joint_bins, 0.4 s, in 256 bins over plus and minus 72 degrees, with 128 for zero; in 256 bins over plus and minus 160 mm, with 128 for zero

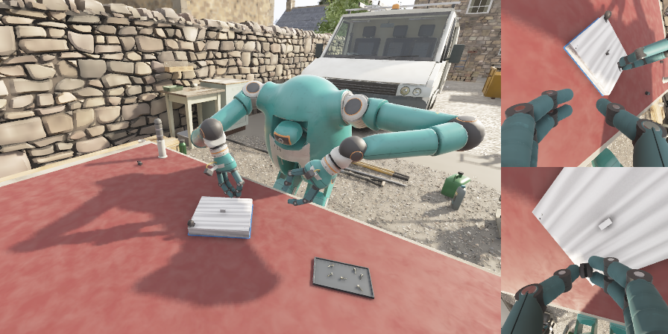R joints 75 31 -35 95 74 -103 157, 473 -13 855, -13 31 -94, -4 -95 -31, 10, tips 0 -13 146, 12 13 147, -12 14 147. L joints 51 91 -37 131 -82 40 -51, 420 172 894, 25 -63 -74, -25 -78 58, 29, tips 0 24 145, 12 -22 146, -12 -23 147. Torso joints 418. Base. Camera 1048 486 1312, -72 -55 -43, -61 79 2

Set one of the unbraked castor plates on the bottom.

135 149 113 132 129 128 129 0 128 128 128 128 128 128 128 128 128 128 128 128 128 128 128 128 59 128 128 128 128 128 128 128 128 128 128 128 128 128
